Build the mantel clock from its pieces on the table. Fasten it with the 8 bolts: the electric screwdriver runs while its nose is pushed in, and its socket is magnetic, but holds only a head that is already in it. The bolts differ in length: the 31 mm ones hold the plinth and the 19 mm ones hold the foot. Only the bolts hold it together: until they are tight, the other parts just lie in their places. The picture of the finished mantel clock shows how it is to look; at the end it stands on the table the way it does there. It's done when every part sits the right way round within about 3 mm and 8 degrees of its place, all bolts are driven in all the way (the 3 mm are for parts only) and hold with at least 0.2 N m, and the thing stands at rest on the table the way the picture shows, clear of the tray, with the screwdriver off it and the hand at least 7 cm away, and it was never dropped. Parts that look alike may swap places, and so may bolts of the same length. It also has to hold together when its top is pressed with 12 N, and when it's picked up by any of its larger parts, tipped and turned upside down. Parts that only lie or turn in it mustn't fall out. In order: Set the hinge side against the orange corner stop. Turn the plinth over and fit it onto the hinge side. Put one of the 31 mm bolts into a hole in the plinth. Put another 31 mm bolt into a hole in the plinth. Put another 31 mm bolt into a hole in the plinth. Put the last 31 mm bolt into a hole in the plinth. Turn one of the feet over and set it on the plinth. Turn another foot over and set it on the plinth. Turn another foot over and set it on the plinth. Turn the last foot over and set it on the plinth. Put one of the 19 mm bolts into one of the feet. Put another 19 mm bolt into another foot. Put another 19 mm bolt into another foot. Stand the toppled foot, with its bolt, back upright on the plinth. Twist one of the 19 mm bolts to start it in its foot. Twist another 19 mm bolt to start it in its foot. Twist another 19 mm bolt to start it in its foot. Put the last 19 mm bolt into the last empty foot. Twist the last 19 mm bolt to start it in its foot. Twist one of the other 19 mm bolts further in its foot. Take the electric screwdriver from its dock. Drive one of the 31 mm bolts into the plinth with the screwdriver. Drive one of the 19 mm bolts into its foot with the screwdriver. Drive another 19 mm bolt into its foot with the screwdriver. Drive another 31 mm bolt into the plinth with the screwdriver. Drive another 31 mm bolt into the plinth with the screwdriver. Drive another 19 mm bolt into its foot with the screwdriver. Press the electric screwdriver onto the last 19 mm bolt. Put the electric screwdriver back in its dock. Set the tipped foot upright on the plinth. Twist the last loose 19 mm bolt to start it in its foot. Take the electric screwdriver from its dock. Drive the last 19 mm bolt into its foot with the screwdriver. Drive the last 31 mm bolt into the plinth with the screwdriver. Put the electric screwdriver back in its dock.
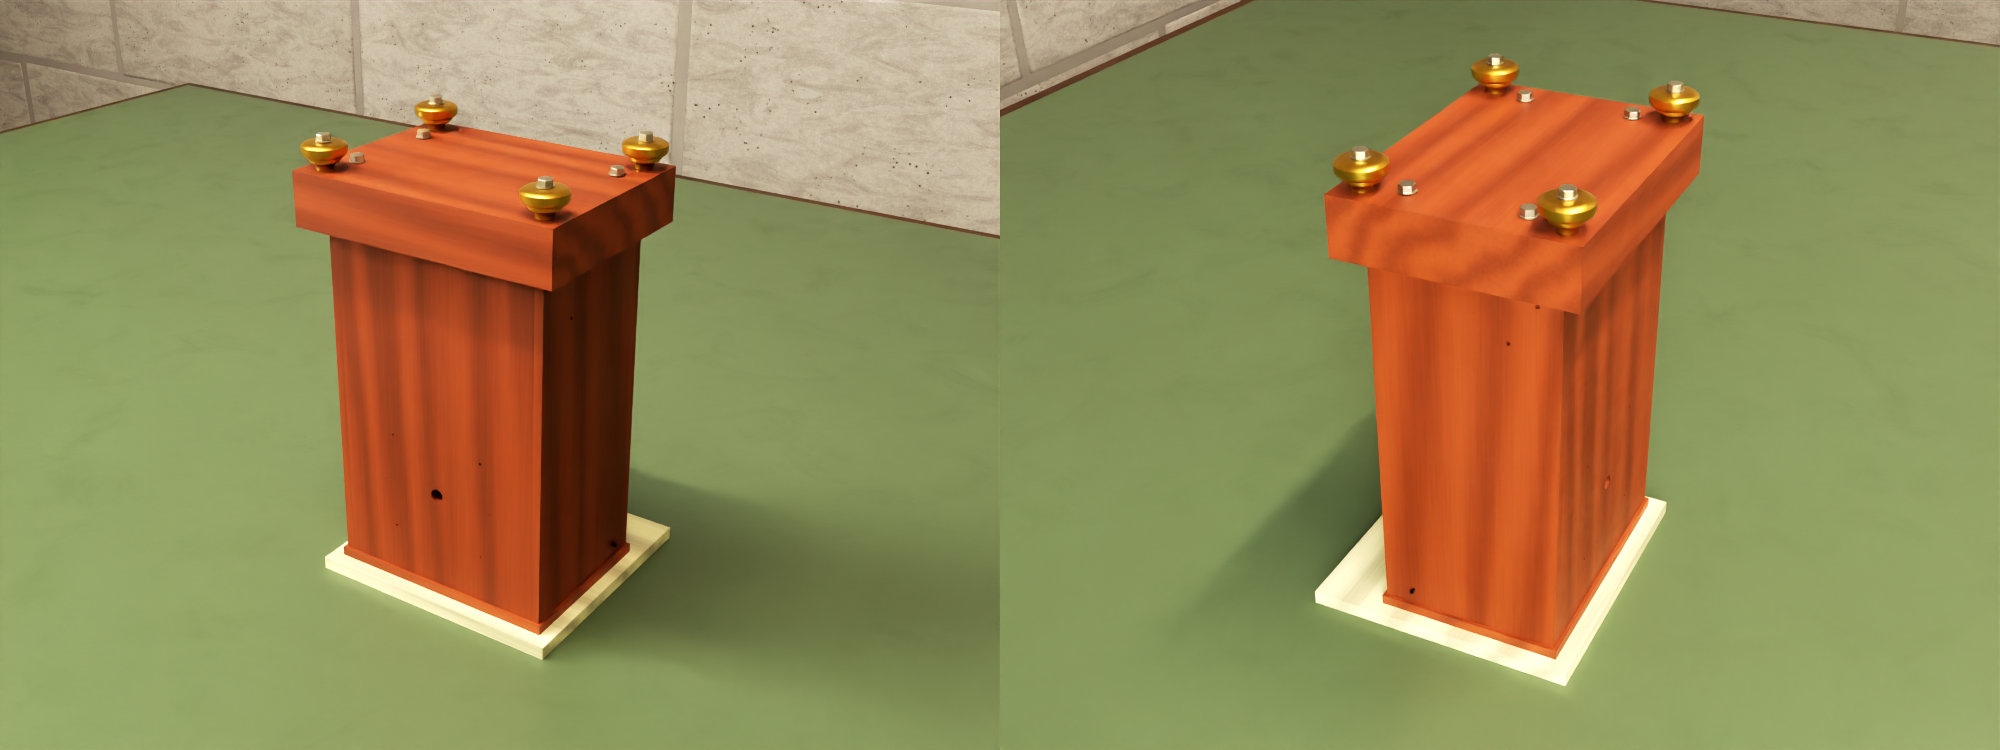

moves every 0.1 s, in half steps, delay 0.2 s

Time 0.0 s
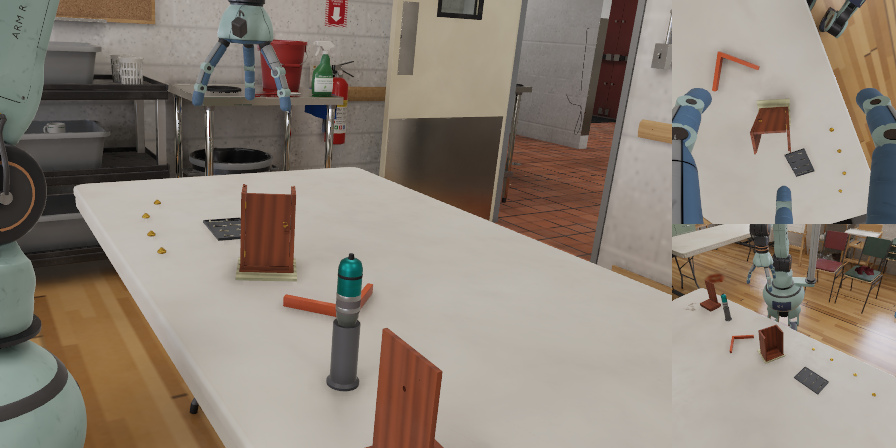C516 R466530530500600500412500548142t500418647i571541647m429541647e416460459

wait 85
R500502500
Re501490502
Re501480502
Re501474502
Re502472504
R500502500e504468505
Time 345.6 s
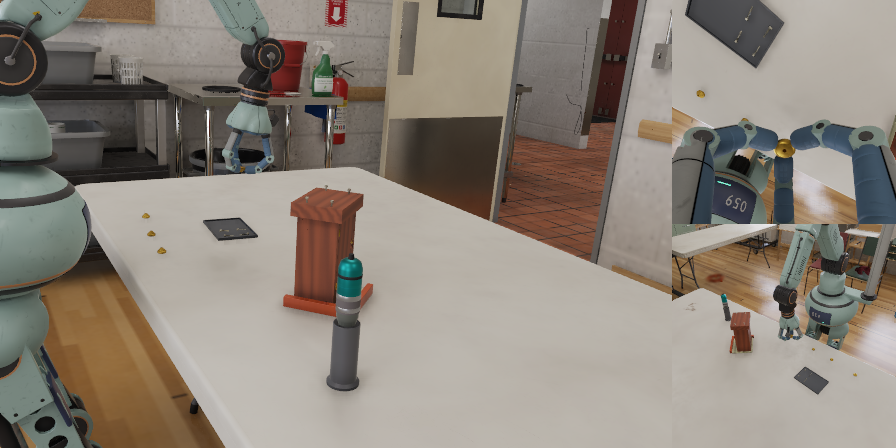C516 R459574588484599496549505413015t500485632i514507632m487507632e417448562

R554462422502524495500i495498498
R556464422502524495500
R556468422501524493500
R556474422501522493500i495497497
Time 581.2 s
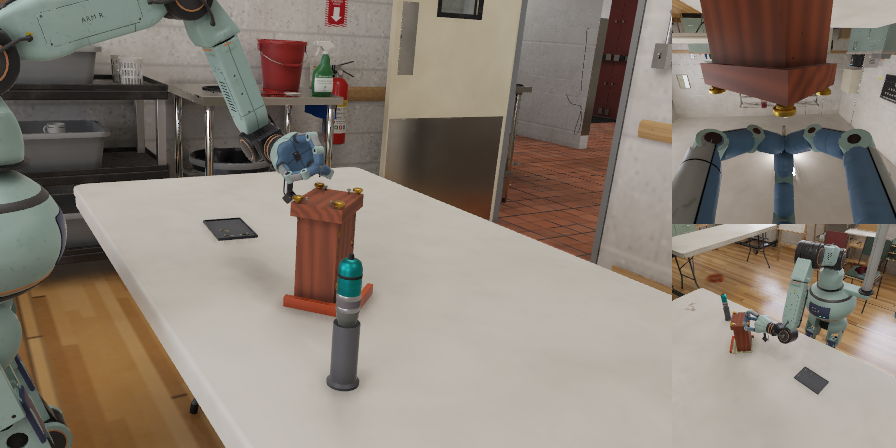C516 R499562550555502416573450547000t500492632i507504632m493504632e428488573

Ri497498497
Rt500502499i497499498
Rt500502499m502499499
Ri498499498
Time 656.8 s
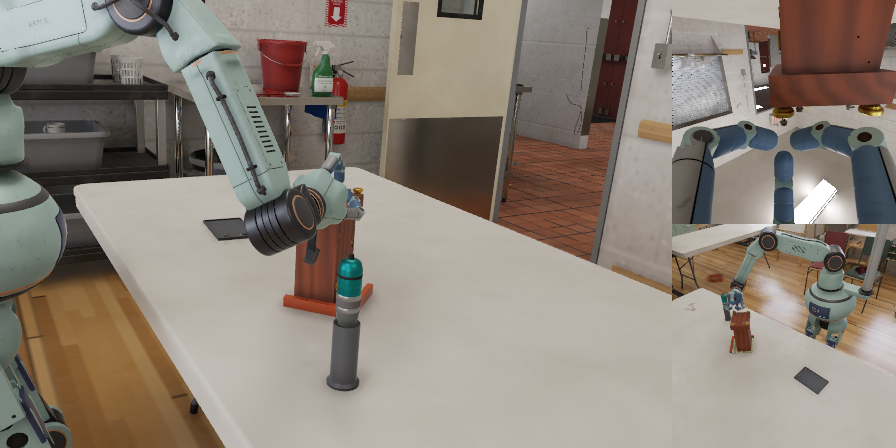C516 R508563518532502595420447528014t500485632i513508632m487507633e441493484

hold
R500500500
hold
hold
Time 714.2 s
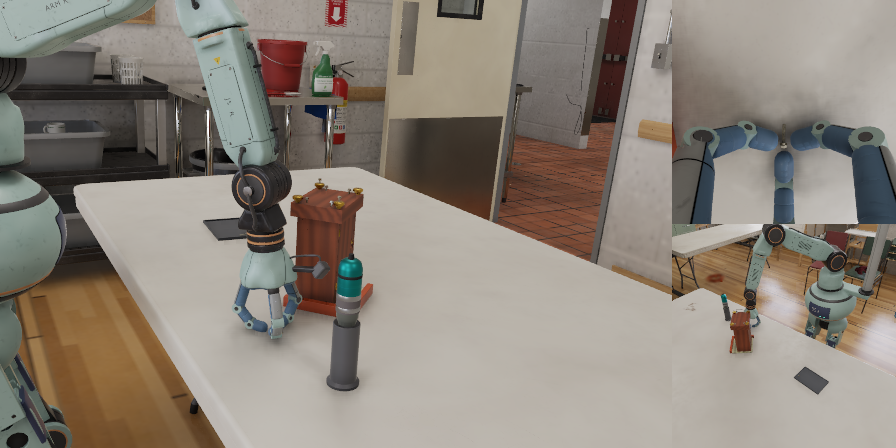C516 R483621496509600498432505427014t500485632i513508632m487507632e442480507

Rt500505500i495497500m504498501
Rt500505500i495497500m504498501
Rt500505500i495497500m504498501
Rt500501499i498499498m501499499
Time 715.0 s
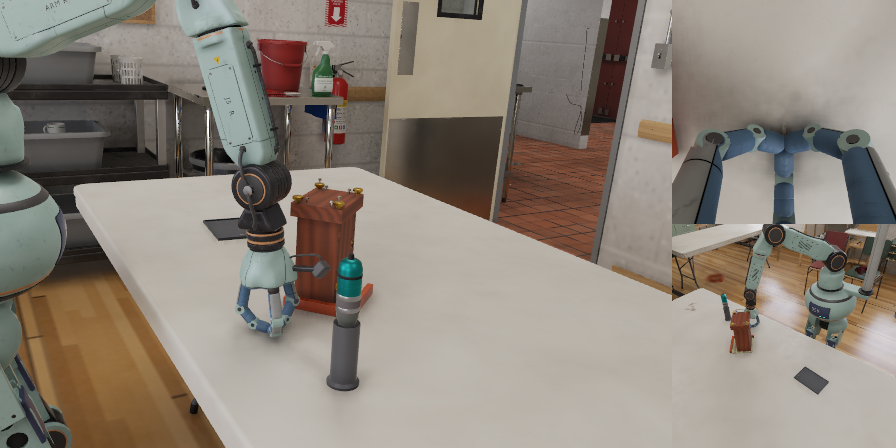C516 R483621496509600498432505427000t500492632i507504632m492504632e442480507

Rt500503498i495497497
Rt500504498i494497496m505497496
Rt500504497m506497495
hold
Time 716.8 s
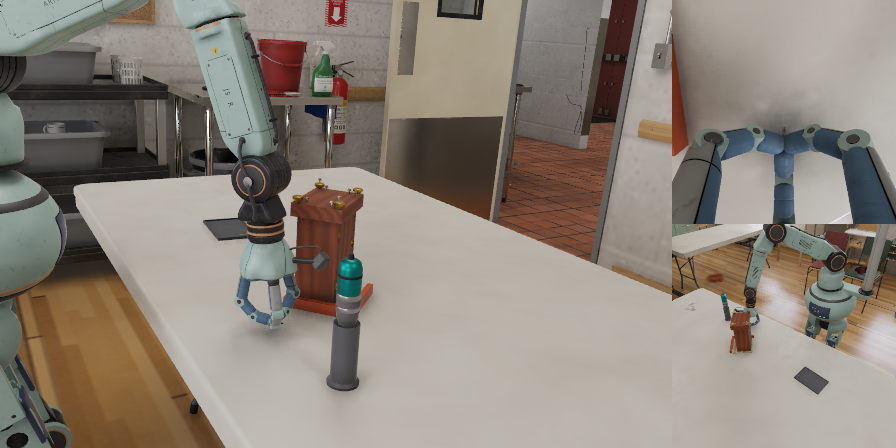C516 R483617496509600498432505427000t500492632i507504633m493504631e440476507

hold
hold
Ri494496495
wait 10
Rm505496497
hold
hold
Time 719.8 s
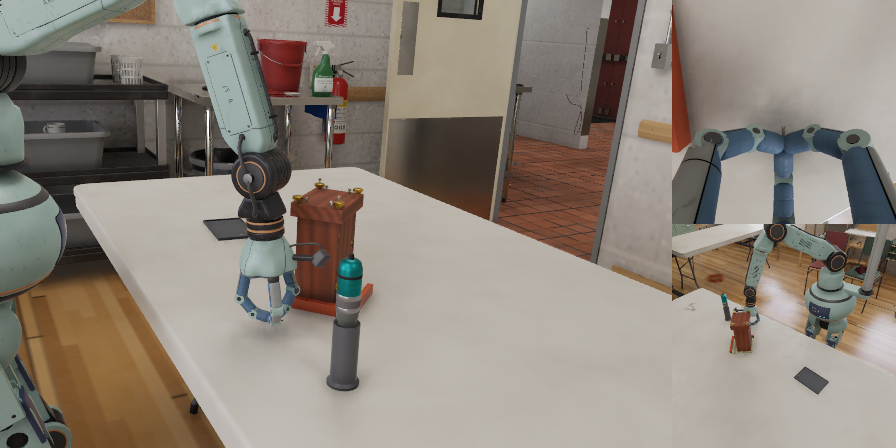C516 R483616496509600498432505427000t500492632i507504633m493504632e440476507

R505468507511520504500
R507468510515526504500
R506470513518530507500
R504470514518530507500
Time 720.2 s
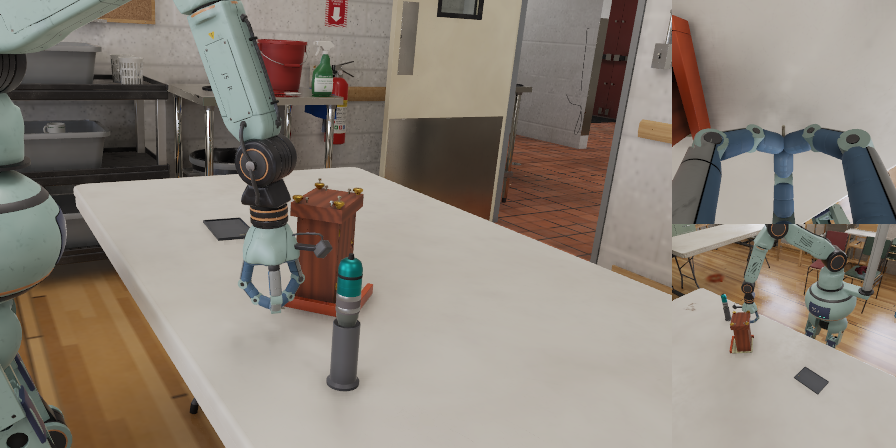C516 R484609498507600505421508439000t500492632i507504633m493504632e438472507

R503470512520530507500
R502470510522528506500
R504470509522528506500
R505470511525528507500
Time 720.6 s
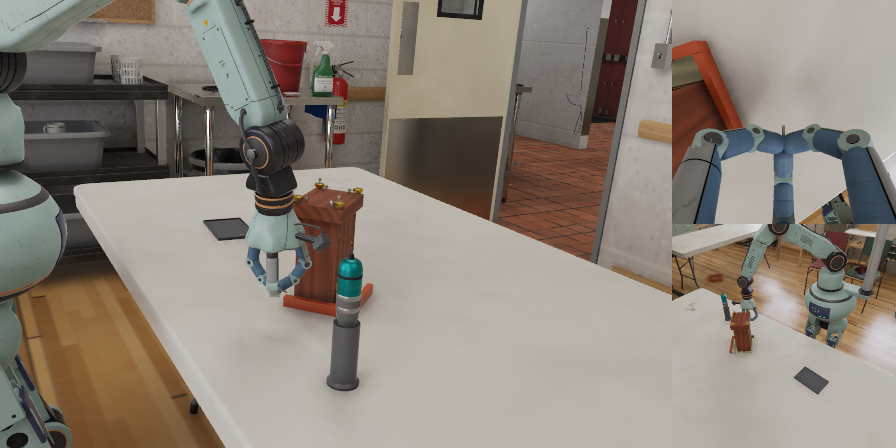C516 R484603501505598519409512460000t500492632i507504633m493504632e436469504

R503472512525526507500
R503472512524526505500
R503472512524526505500
R501474513527526506500
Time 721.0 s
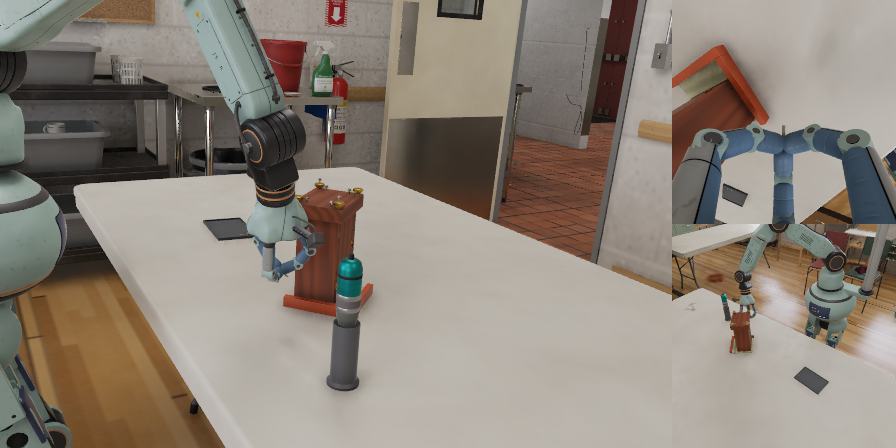C516 R485596504506594535403513482000t500492632i507504633m493504632e434467500

R502474510528526505500
R502474510527524506500
R502474510527524506500m505497497
R502474510528524505500
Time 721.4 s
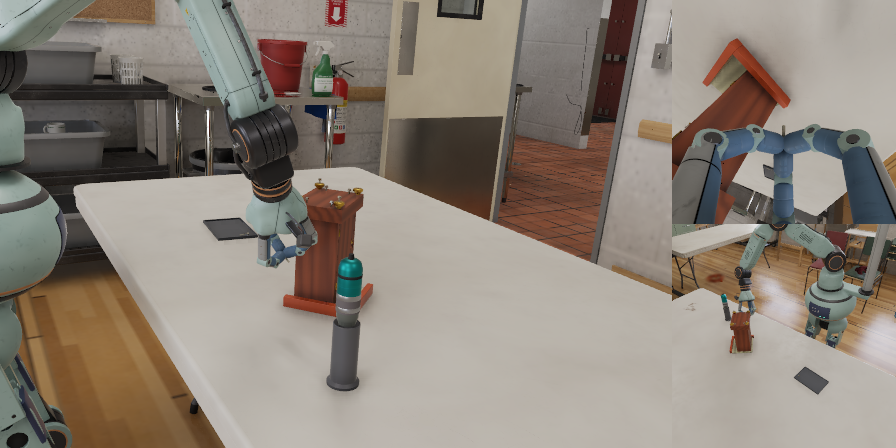C516 R486590508511585551401510504000t500492632i507504633m493504632e432466496

R502474510528522505500
R502474510528522505500
R503474512530522504500
R503474512530522504500
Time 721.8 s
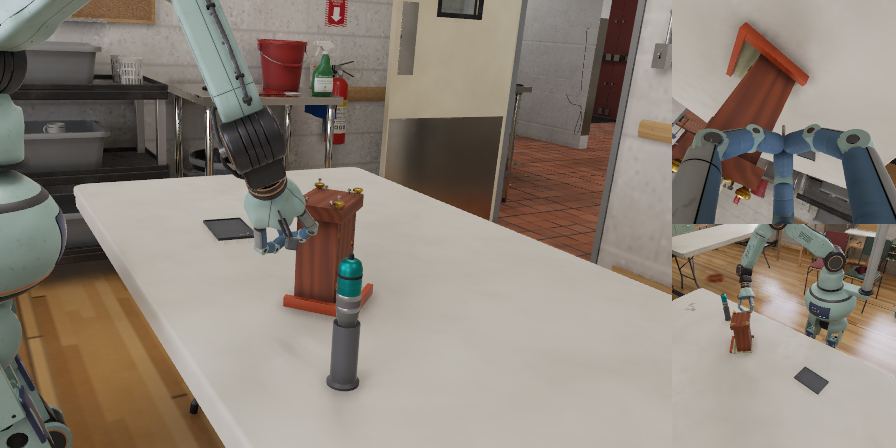C516 R487583510518573565403503523000t500492632i507504633m493504632e431466492

R501474513530520504500
R503474512530520504500i495496495
R503474512531520506500
R501474513531520506500
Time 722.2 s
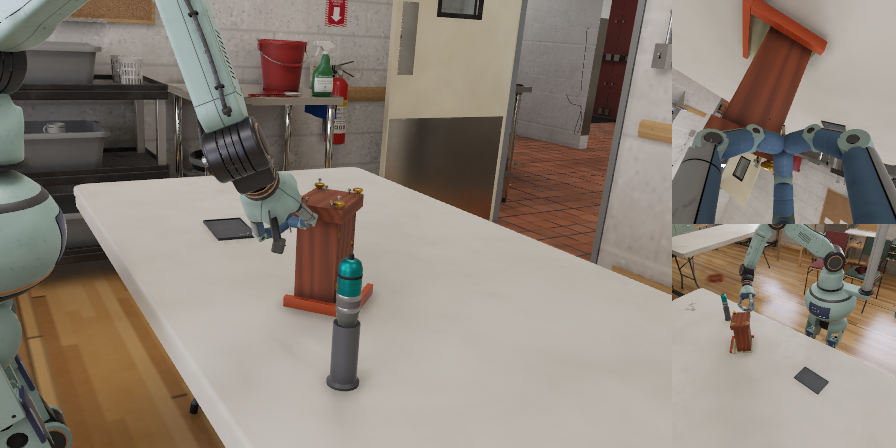C516 R488577513527558577408493538000t500492632i507504633m493504632e430468489

R501474513532520504500
R501474513532520504500
R498476512530520504500
R501476513532520504500
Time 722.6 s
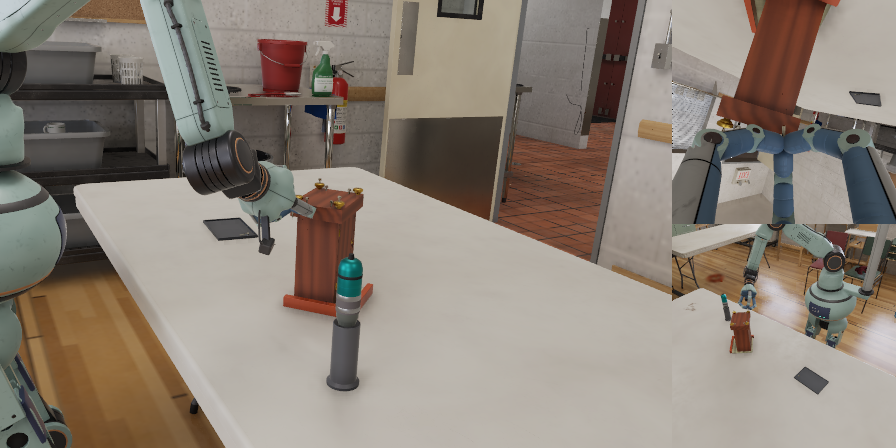C516 R489571516538540583415479548000t500492632i507504632m493504632e430469487

R503476518532518504500
R505478522532516504500
R504480524532516504500
R504484524531516502500t500505496
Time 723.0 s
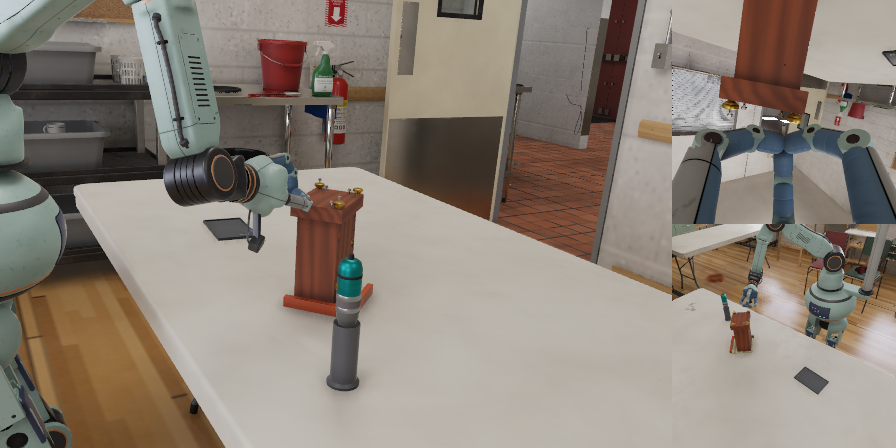C516 R490565520549521585423465553000t500492632i507504632m493503632e431471486

R506486524527514502500
R505490522522510501500
R501502517518506501500
R500508511512506502500i495495495
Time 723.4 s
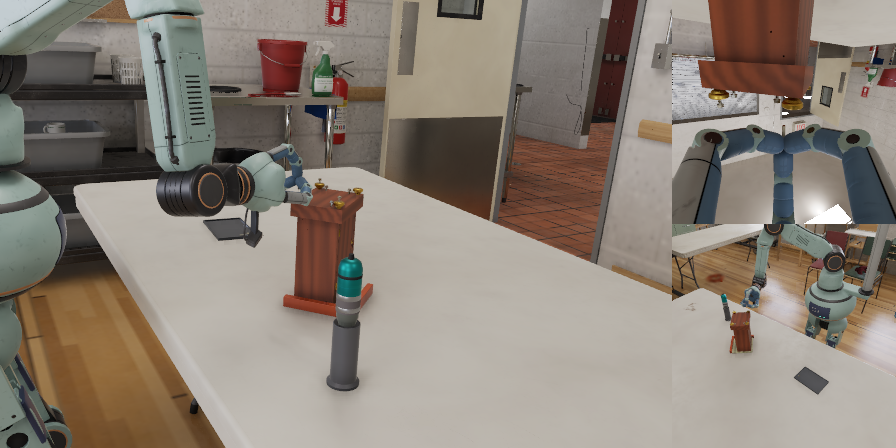C516 R491561525557506582429453552000t500492632i507504632m493503632e434474488

R500506504
R498502501502500499500
R500500500
hold
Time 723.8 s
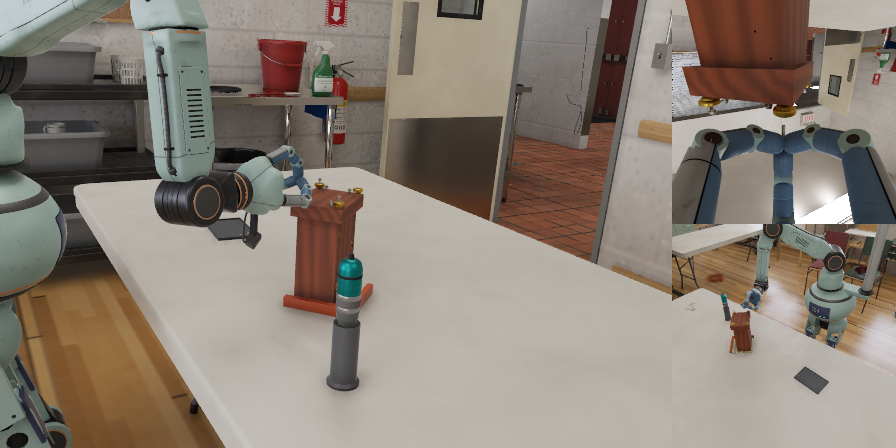C516 R491562526559501581431450551000t500492632i507504632m493503632e436477489

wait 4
Rm505498496
hold
hold
Rm505498497
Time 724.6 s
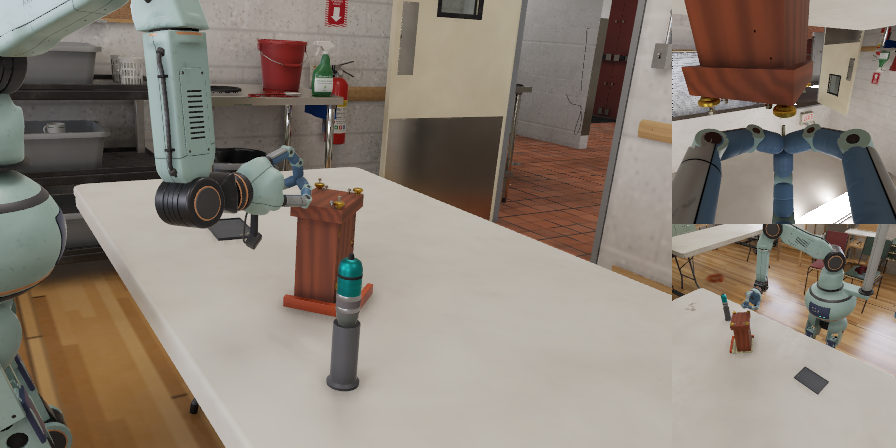C516 R491562526559501581430450551000t500492632i507504632m493504631e436477489

hold
hold
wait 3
R500500500498500501500t500504497i495498496m504498497
R500500500495500504500t500503498i496498497m503499498
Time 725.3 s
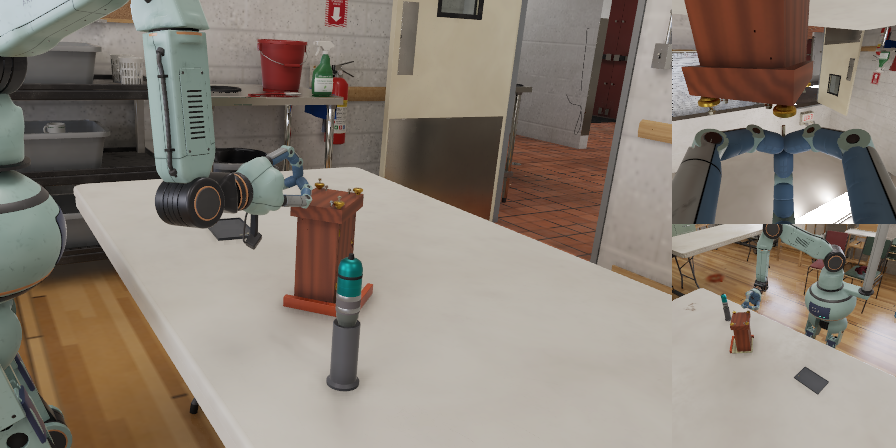C516 R491562526559501581430450551000t500492632i507504632m493504631e436477489

R500500500492500508500t500502498
R498502501491500508500t500502499i497499498m502499499
R498500501492500508500
R500500500494500507500i498499498m501500499
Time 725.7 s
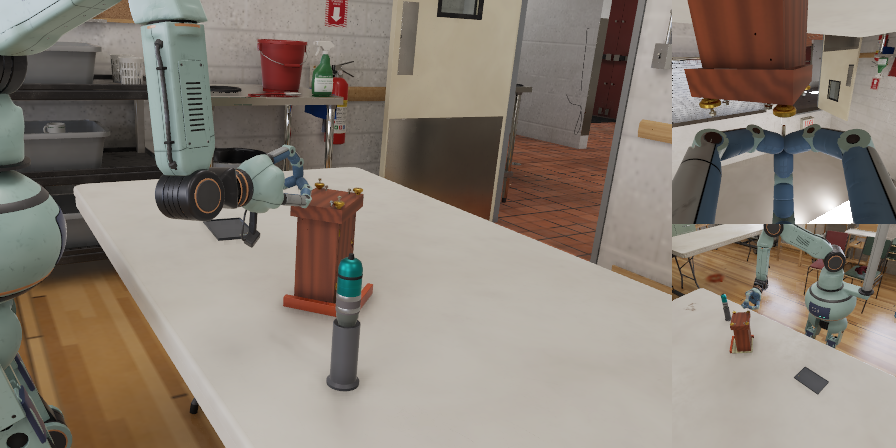C516 R491562526559508581433449554000t500492632i507504632m493504631e434474489

R500500500495500504500
Rt500501499
hold
hold
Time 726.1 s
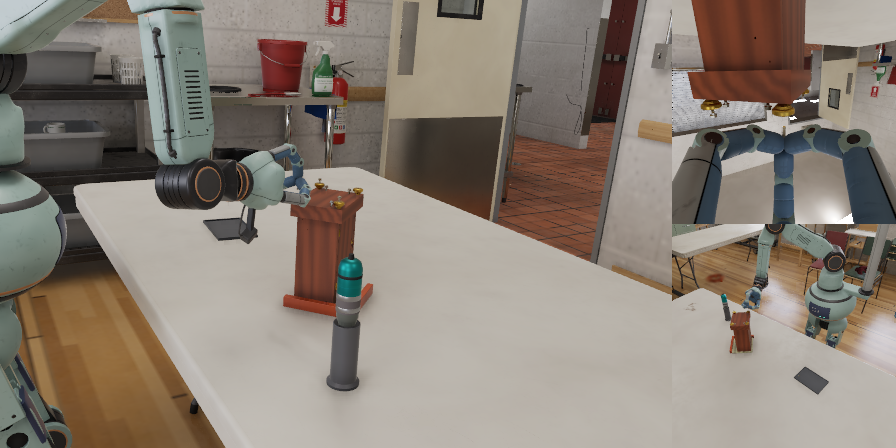C516 R491563526558512580435449556001t500492632i507504632m492504631e433472490

hold
Rm501500500
hold
hold
hold
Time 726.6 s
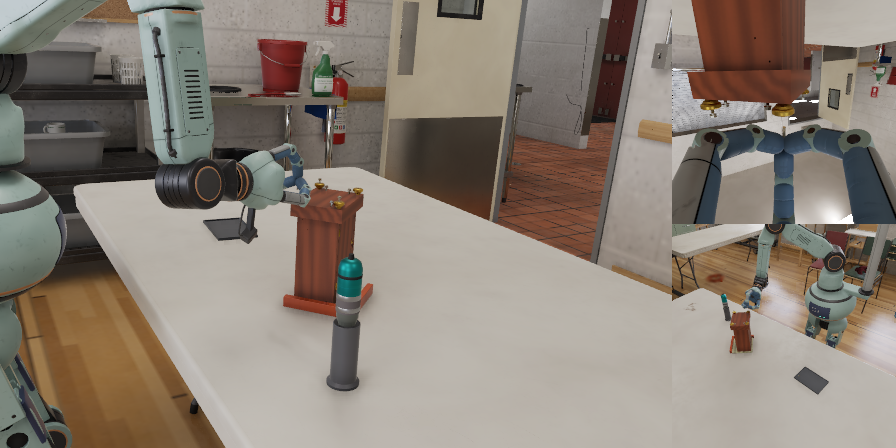C516 R491563526558512580435449556001t500492632i507504632m492504632e433472490

hold
Rm501499499
Ri499499499
hold
hold
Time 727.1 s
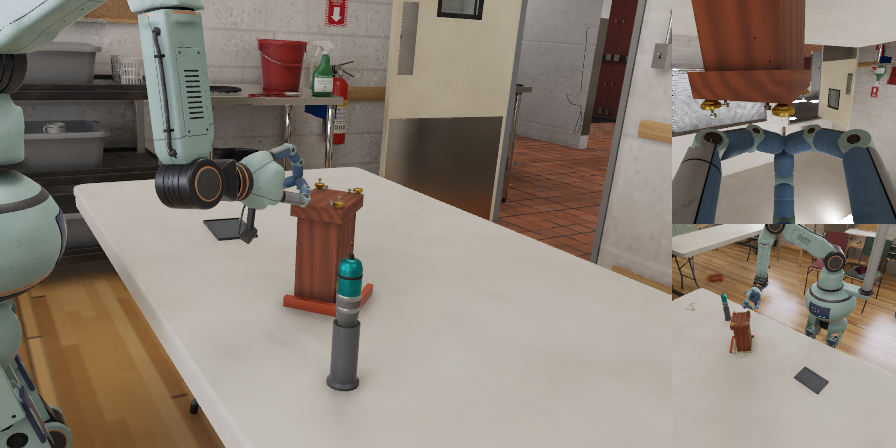C516 R491563526558512580435449556001t500492632i507504632m492504631e433472490

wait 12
R501504502501500502500
R503508501502500504500
R503508501
R501508502499500503500
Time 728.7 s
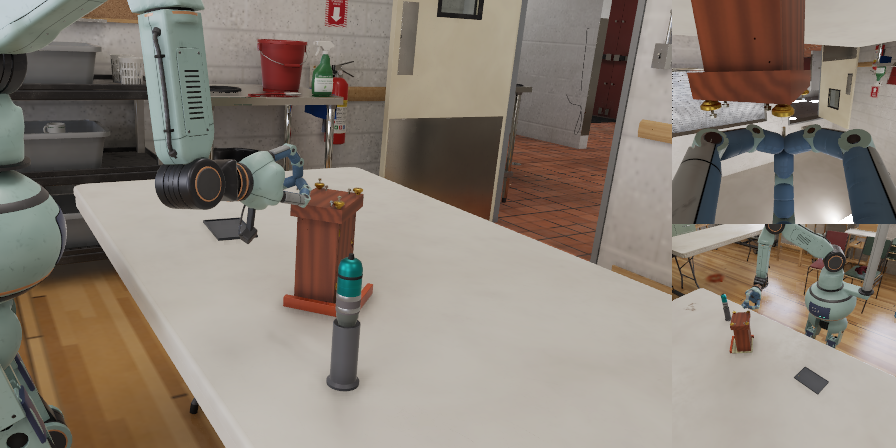C516 R491563527558513580435448555001t500492632i507504632m492504631e434472490

R501506502
R500504500
R500504500
hold
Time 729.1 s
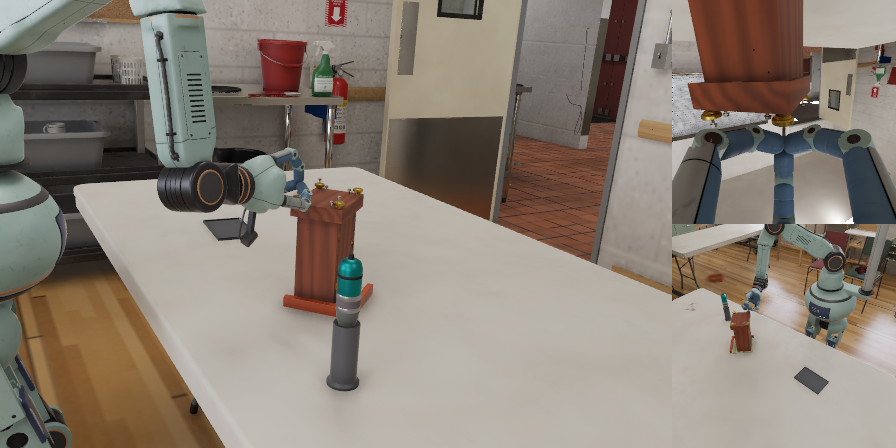C516 R491565527558514580436447555001t500492632i507504632m492504631e434473490

R500502500
hold
hold
hold
R500502500
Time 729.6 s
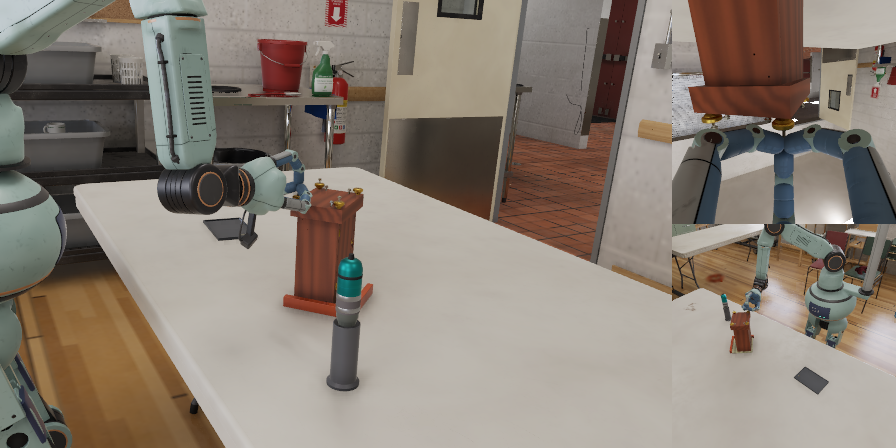C516 R491565527558514580436447556001t500492632i507504632m492504631e434473490

hold
hold
hold
R500502500
hold
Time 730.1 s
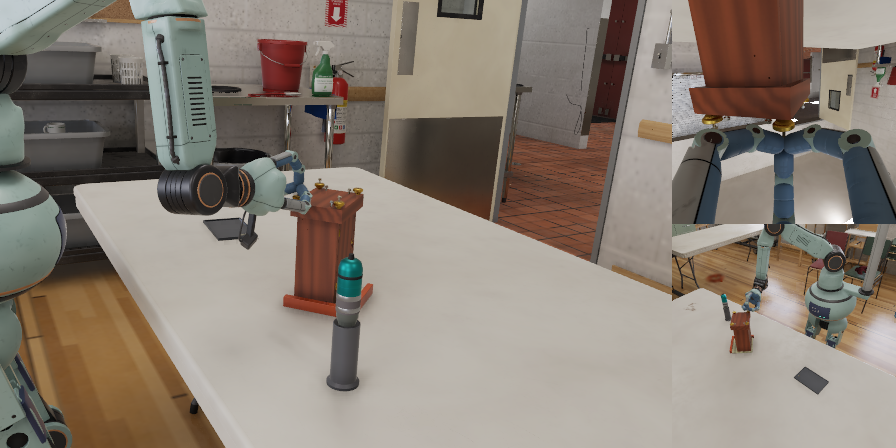C516 R491566527558514580436447556001t500492632i507504632m492504631e434474490

R500502500
R500502500
R500502500
R500502500
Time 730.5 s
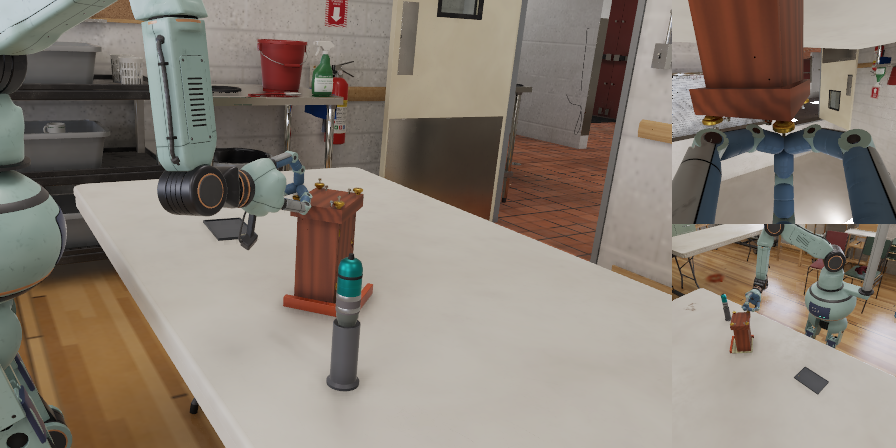C516 R491566527558514580436447555001t500492632i507504632m492504631e435474490

R500500500
hold
hold
hold
hold
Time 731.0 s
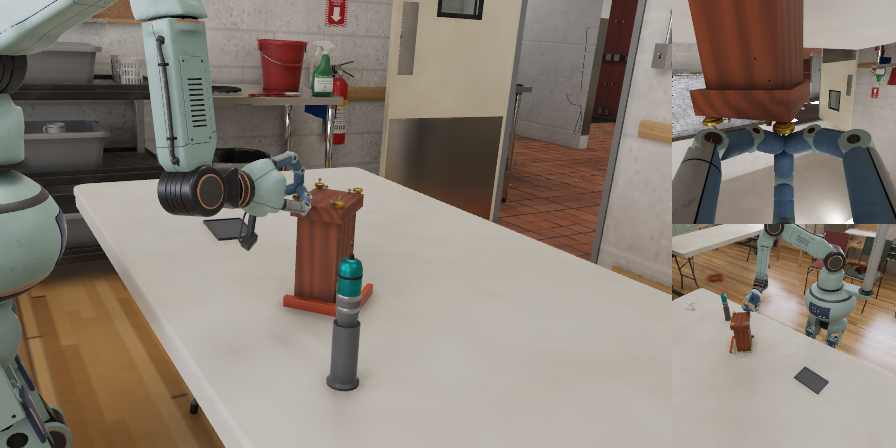C516 R491566527558514580436447556001t500492632i507504632m492504631e435474490

hold
Rm501500500
Rt500500501i499500500m501500500
Rt500498500i502501500m498501500
Rt500495500i504502500m496502500
Rt500493500i507504500m494503500
Ri505503500m496502501
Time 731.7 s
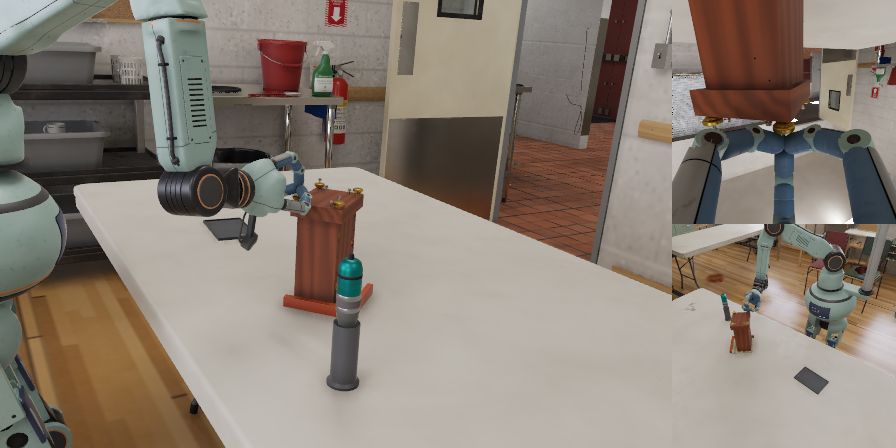C516 R491566527558514580436447556002t500491632i507504632m492505632e435474490

hold
Rm499501501
hold
hold
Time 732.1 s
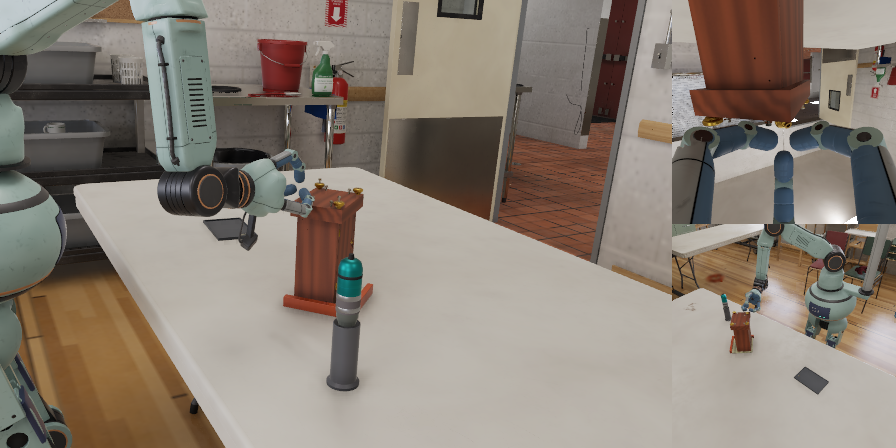C516 R491566527558514580436447556014t500485633i513507632m487507632e435474490

R500498500
R500496500
R497492499
R496490495
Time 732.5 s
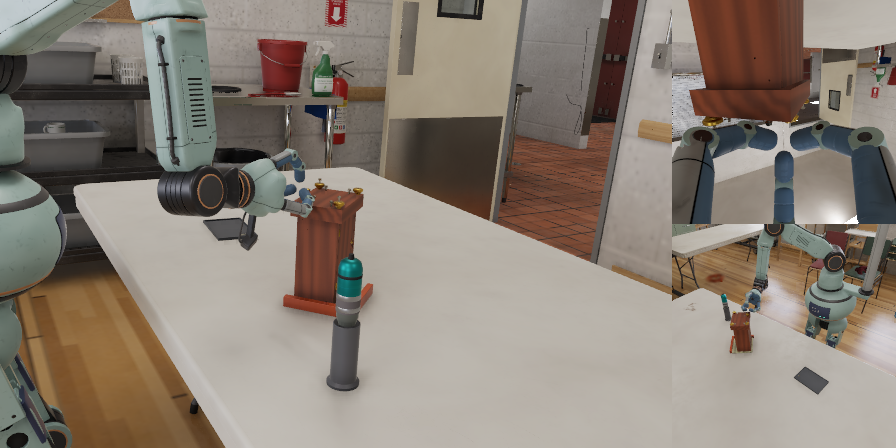C516 R491566527558514580436447556015t500484633i513508632m487508633e435474490

R494488492
R491486489
R493488490
R498494494
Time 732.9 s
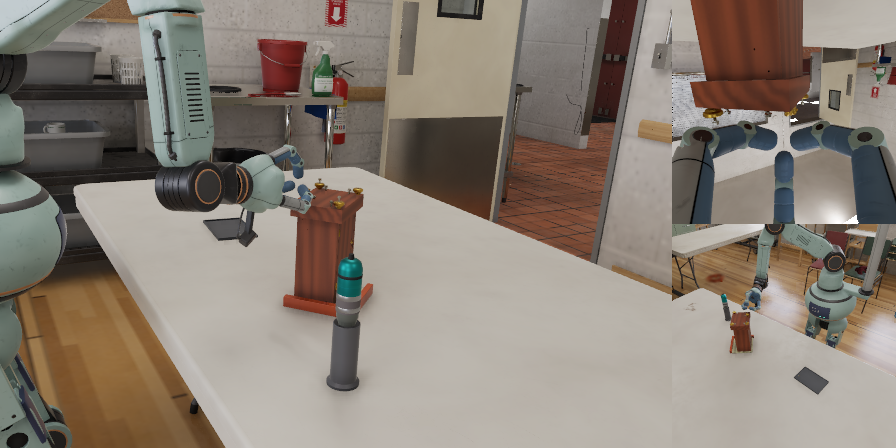C516 R490564526558514580436447556015t500484633i513508632m487508633e433471489

hold
hold
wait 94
R496496495
R490488487497496499500
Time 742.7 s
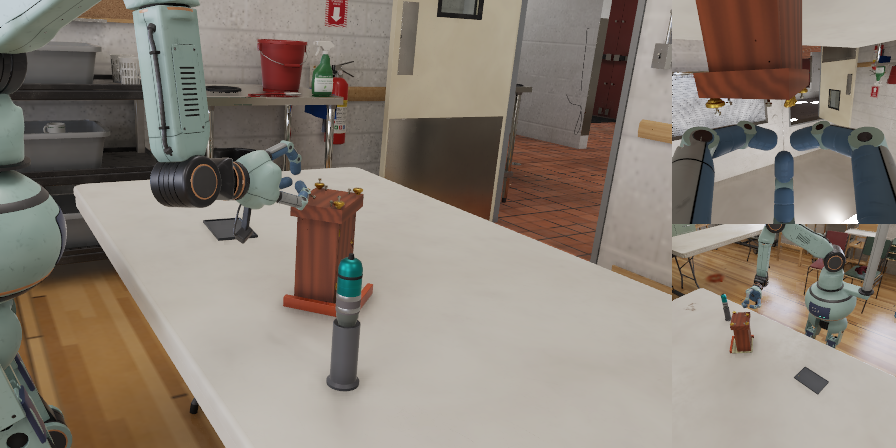C516 R489562525558514580436447556015t500484633i513508632m487508633e432471489

R491484484494490496500t500498500i502501500m498501500
R499488492489482494500
R507494501483478492500
R511496506479474492500
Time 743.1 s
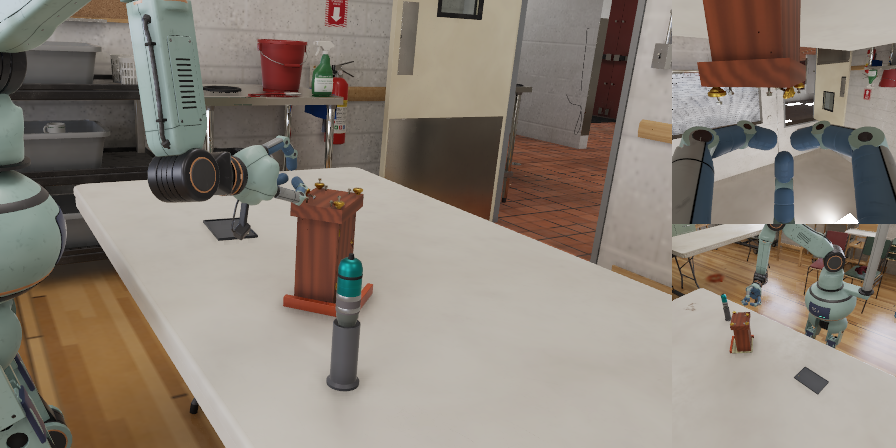C516 R488560522552516584431451553017t500483633i514508632m486508633e430468487

R511498506478474490500t500497500i503502500m497502500
R511498506478474490500
R511496506478474490500
R509496507476474491500
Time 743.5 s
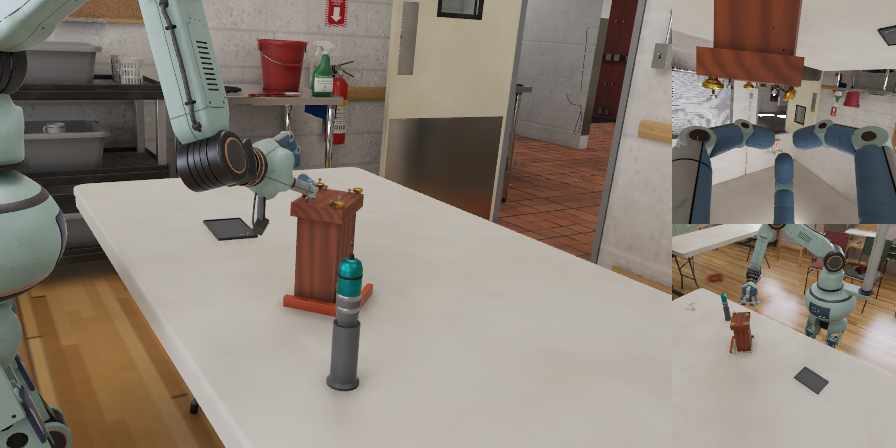C516 R490560524537527589418465545023t500481633i516510632m483510633e430467490

R509496507476476491500t500496500i503502500m497502500
R509498507476476491500
R509496507476476491500t500497500
R510496509476476491500
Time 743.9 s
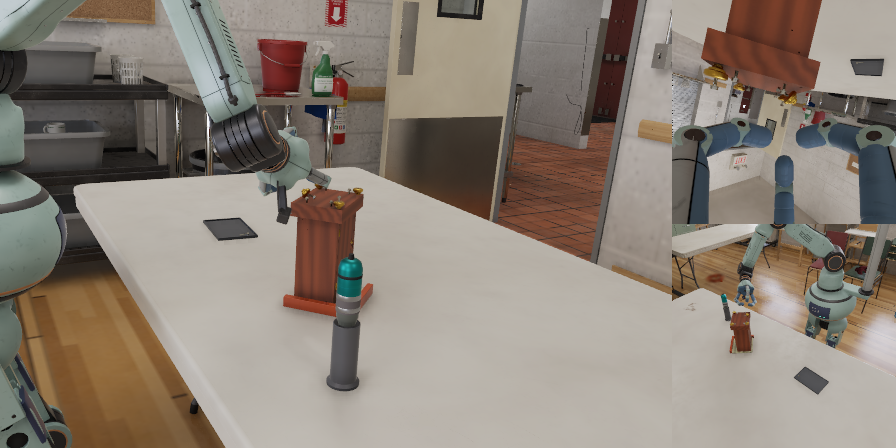C516 R491559525522541589408478533029t500477633i519511632m481511633e430465493

R510498509476476491500t500497500i503502500m497502500
R510498509476476491500
R510498509476476491500
R510496509475476491500
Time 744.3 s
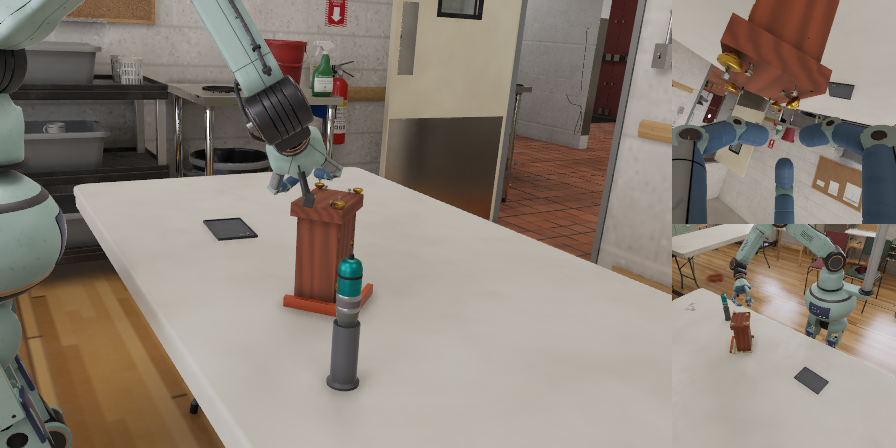C516 R493559527510555583402490518035t500474633i522513632m478513633e430463498

R510496509474478490500t500496500i504502500m496501500
R508498509476478489500
R508498509476476491500t500497500m497501500
R510498509475476491500
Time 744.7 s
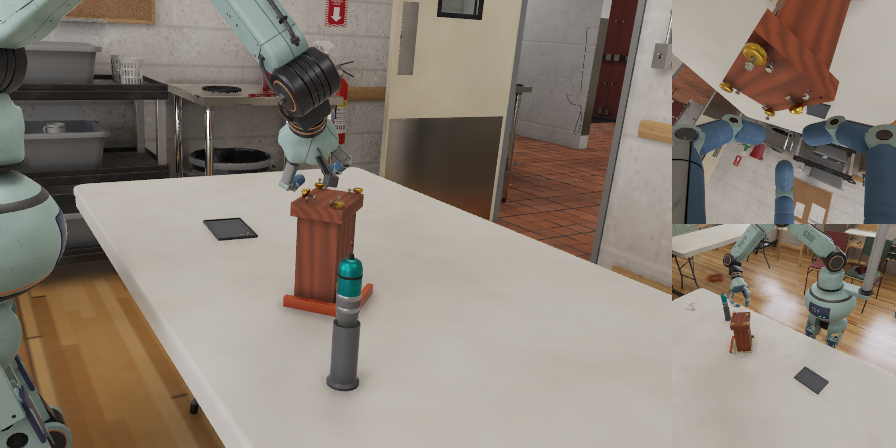C516 R495559528501569572400499501042t500471633i525515632m475514633e430461503

R508498509475478491500t500497501i503501501m497502501
R509498511476478489500
R509498511476476489500
R509496511475476491500i501501501
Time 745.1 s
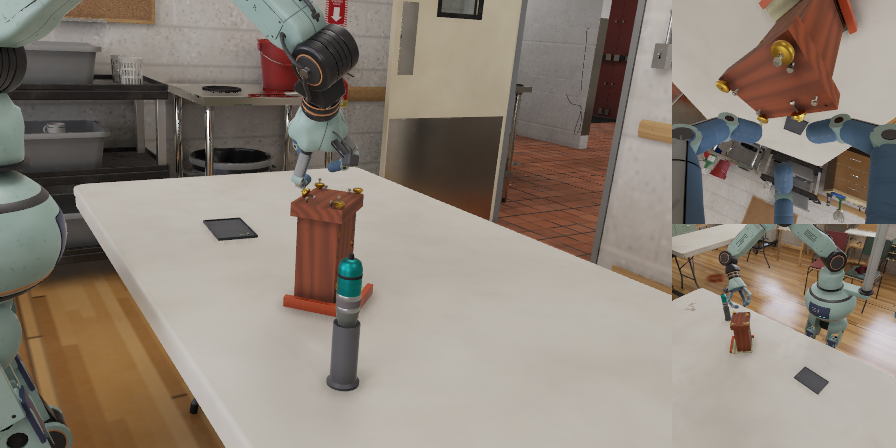C516 R497559530495582557402505483048t500468633i528516633m472516633e429459509

R508498509475476491500t500496504i503502504m497502504
R510498509476476489500i503502504m497502504
R508498509476478491500
R508498509476476491500
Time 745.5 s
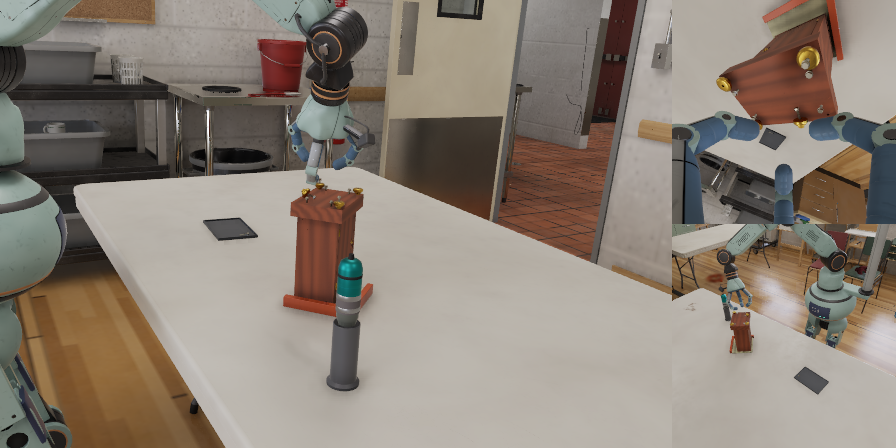C516 R499559532492592539407507464055t500465636i531518636m469518636e429458516

R508498509476476489500t500498504i503502505m497502505
R508496509476476489500
R507496512476476491500t500494507i505503507m495503507
R509500511476478491500
